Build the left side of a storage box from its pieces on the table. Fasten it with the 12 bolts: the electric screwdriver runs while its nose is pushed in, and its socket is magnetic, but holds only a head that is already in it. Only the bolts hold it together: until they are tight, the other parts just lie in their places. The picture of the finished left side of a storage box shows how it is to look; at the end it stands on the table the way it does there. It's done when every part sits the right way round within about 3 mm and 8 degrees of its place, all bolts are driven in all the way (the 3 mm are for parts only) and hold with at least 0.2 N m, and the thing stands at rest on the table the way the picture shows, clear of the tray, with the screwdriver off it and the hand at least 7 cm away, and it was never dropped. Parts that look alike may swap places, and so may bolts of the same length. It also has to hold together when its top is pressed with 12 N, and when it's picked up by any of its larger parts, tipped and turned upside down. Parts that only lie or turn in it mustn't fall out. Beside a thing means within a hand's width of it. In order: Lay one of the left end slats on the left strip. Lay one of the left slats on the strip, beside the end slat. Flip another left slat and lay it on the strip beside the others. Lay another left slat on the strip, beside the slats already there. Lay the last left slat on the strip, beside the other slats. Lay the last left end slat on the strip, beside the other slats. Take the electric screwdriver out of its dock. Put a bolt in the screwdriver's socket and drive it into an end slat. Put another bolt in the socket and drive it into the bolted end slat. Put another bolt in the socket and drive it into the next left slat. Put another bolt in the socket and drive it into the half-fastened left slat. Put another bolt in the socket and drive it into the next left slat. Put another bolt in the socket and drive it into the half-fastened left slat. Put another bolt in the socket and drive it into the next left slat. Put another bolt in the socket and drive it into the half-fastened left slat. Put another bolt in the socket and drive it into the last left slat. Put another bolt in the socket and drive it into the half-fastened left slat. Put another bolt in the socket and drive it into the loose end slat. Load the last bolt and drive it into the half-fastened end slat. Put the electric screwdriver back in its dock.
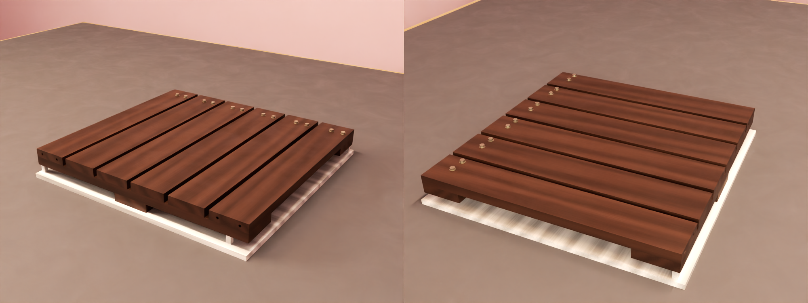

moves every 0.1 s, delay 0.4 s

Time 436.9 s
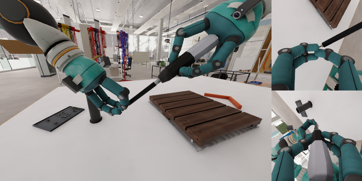C520 R524503298424564498557566451018t500483643i512519646m488518646e629456257 L492531296564577504566448445000t500504629i512496630m488497630e393449274 E496520

R501500500493506500500 Lt500495497
Lm500504498
R500499499 Lm500503498
hold
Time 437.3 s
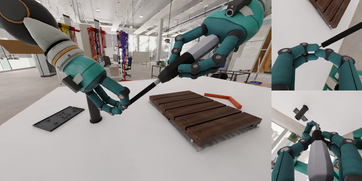C520 R524504298423564498542548424018t500483643i512519646m488518646e629455257 L492531296564577504566448445000t500504629i512496630m488497630e393449274 E496520

R500499500 Lt500496497
hold
hold
hold
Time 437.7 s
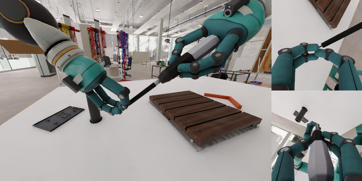C520 R524504298423564498538544418018t500483643i512519646m488518646e629455256 L492531296564577504566448445000t500504629i512496630m488497630e393449274 E496520

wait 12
L500501500
Lt500497498i500502498m500501499
Lt500502499i500498499m500497500
Lt500506500i500495500m500494501
Lt500506501i500494501m500494501
Lt500505501i500495501
Lm500497500
Lt500503500i500497500m500497500
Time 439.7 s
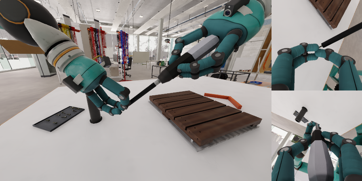C520 R524504298423564498538544419018t500483643i512519646m488518646e629455256 L492532296564577504566448445000t500505629i512495630m488496630e393449274 E496520

Lt500502500
hold
Lt500501500i500499500m500499500
Lm500499500
R501498500 L500499500
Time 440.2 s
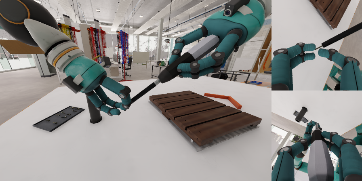C520 R524504298423564498538544419018t500483643i512519646m488518646e629455256 L492532296564577504566448445006t500512629i512489631m488489630e393449274 E496520

R505496500500500499500 L498497499
R508494500502499498500 L496494499
R512492500505495494500 L491490501
R515492499509491489500 L484486503
R516493499514485483500 L477483506
R517495499517479478500 L471480508
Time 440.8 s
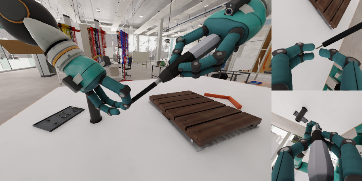C520 R525503298423564498538543419018t500483643i512519646m488518646e629455256 L492531296564577504566448445008t500513629i512488631m488488631e393449274 E496520

R517497499517475475500 L466480513500500502500
R517498499515473473500 L463481516500501506500
R517498498513472473500 L460485518500502511500
R517498498510471473500e480492525 L457489519500503516500m500501500e500485493
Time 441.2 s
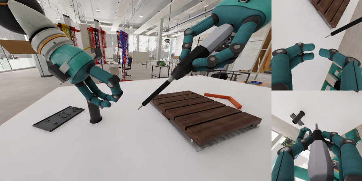C520 R531501298435576497556546431018t500483643i512519646m488518646e629452255 L485525298564577504566448445008t500513629i512488631m488488631e386449268 E496520

R515501498507473476500 L456494518500503521500
R512505499505478480500 L456498519500504525500t500499500i500501500
R508512498502485486500 L457506517499504527500
R504509500501491492500 L459503517500504526500
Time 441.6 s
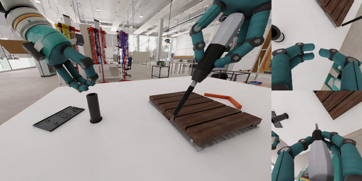C520 R539500297470595498591528470018t500483643i512519646m488518646e623450264 L469518304557582504569454444008t500513629i512488631m488488631e379447259 E496520

R502509499500496496500 L462511515499504522500
R501507499 L466519515499503517500e512500513
R500503500 L471529513500502511500
L475534512501501506500
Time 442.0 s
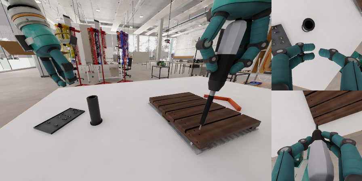C520 R545506301499600500600501504018t500483643i512519646m488518646e616452277 L449520316527596502578479441007t500513629i512488631m488488631e382445264 E496520

L476540509
R499499500 L478541508
L480538507500500500500e499517506
Re500498500 L482533506
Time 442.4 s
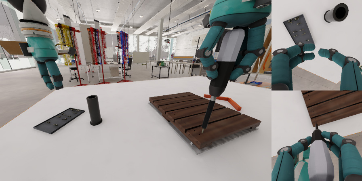C520 R546509301503600500600497507018t500483643i512519646m488518646e615453279 L433528322502600500578498437006t500512629i512489631m488489631e386445268 E496520

L487524505
L492510506
L496513499
L499502501
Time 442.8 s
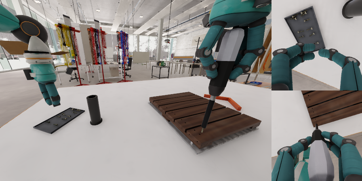C520 R545509301503600500600497507018t500483643i512519646m488518646e615454279 L423545326500600500578500437006t500512629i512489631m488489631e386453271 E496520

hold
hold
L500500500
hold
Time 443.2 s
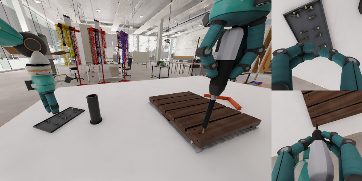C520 R548509298503600500600497507018t500483643i512519646m488518646e618453276 L422553325500600499578500437006t500512629i512489631m488489631e389456270 E496520

hold
hold
hold
hold
hold
